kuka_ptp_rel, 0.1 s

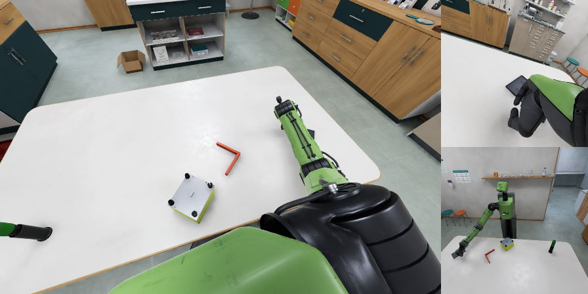R joints 19 37 72 -88 103, 487 -554 795, 24 -2 -97, -34 -94 -6, 0, tips 17 36 106, 19 59 108, 6 43 74, -10 40 66. Torso joints 692. Base. Head -22 56. Camera 116 -27 1435, 52 -21 -83, -38 -93 0

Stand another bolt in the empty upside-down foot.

PTP_REL {A1 0.16, A2 1.03, A3 -1.90, A4 0.06, A5 2.42}
GRIP(0.0)
